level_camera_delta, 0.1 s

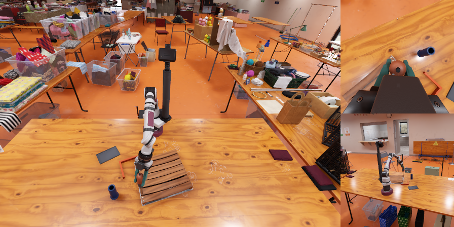R -123 796 421, -19 91 -37, -90 0 44, 34. Camera 979, 3 62 78, 100 -5 0

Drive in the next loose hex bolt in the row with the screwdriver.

R499505500500500500466
